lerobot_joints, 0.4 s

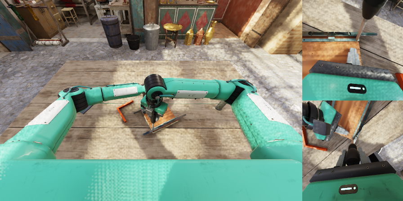R joints 72 21 -80 123 -102 102 130, 393 -12 173, -1 1 -100, -50 -87 0, 37. L joints 66 18 -93 81 114 -87 75, 445 -8 31, -69 -18 -70, -26 97 0, 0. Torso joints 624. Base. Head 0 52. Camera 129 0 648, 61 0 -79, 0 -100 0
{"right_j1.pos": 71.8, "right_j2.pos": 20.8, "right_j3.pos": -79.6, "right_j4.pos": 123.1, "right_j5.pos": -101.9, "right_j6.pos": 101.9, "right_j7.pos": 129.6, "right_grip.pos": 34, "left_j1.pos": 66.4, "left_j2.pos": 17.7, "left_j3.pos": -92.8, "left_j4.pos": 81.1, "left_j5.pos": 113.5, "left_j6.pos": -86.9, "left_j7.pos": 74.5, "left_grip.pos": 0, "t1.pos": 624.1, "forward.pos": 0.0, "left.pos": 0.0, "turn_left.pos": 0.0, "pan.pos": 0.0, "tilt.pos": 52.0}

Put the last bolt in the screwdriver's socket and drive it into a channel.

{"right_j1.pos": 73.1, "right_j2.pos": 21.0, "right_j3.pos": -80.3, "right_j4.pos": 123.1, "right_j5.pos": -100.7, "right_j6.pos": 100.9, "right_j7.pos": 129.8, "right_grip.pos": 25, "left_j1.pos": 66.1, "left_j2.pos": 17.6, "left_j3.pos": -93.2, "left_j4.pos": 81.0, "left_j5.pos": 113.0, "left_j6.pos": -86.5, "left_j7.pos": 74.5, "left_grip.pos": 0, "t1.pos": 624.4, "forward.pos": 0.0, "left.pos": 0.2, "turn_left.pos": 0.0, "pan.pos": 0.1, "tilt.pos": 52.0}
